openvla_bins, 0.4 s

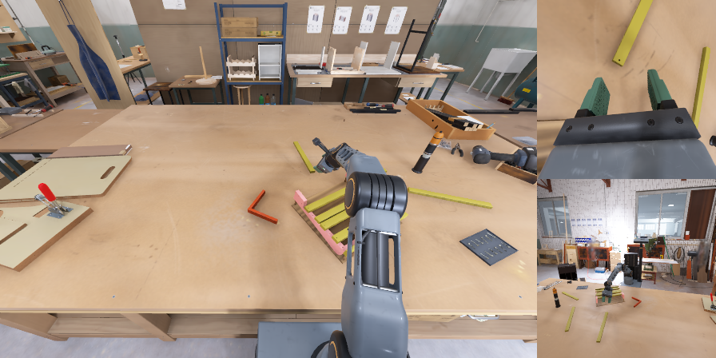R 247 -72 898, -16 8 98, 61 -78 16, 60. Base. Camera 1383, 0 -76 -65

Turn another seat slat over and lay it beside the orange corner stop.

122 117 147 128 131 222 163 128 128 128
